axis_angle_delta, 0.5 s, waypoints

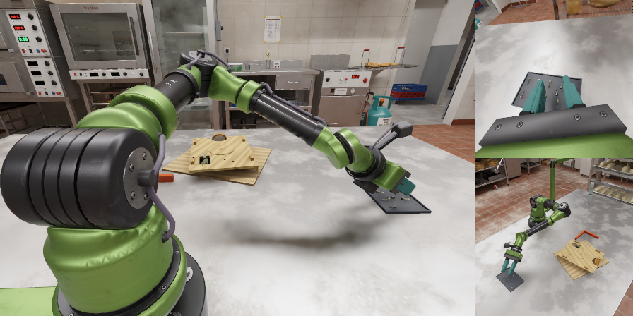R 240 -495 46, 27 -81 -52, -95 -31 0, 36. Camera -174 -122 314, 90 -2 -43, -3 -100 -1

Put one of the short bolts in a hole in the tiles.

position: -0.2 0.1 -0.1; rotation: -0.68 -0.56 -0.46 0.5; gripper: 2.9
